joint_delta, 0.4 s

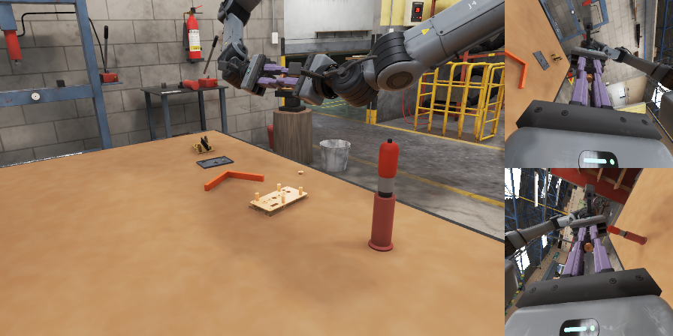R joints 34 50 -85 105 -5 36 -85, 322 1 320, -3 100 1, 50 2 -87, 22. L joints 29 54 -81 107 -5 36 -86, 321 26 321, 3 -100 0, -50 -1 87, 12. Torso joints 616. Base. Camera 819 714 400, -47 -82 -33, -86 51 -4

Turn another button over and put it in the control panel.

R500500500500500500500492 L500500500500500500500515 B500500500
